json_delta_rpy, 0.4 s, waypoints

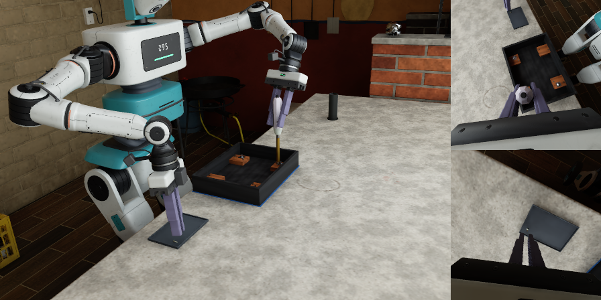R 448 -400 45, 12 -3 -99, -29 95 -7, 11. L 501 89 176, -9 -42 -90, -98 21 0, 28. Base. Camera 1050 -1151 637, -48 80 -38, 87 49 -5

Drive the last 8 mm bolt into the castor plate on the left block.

{"right": {"position": {"x": -0.1, "y": 0.0, "z": 0.1}}, "left": {"position": {"x": 0.0, "y": 0.7, "z": -3.9}, "grip": 0.00}, "base": {"forward": 0.0, "left": -0.1, "turn_left": 0.0}}
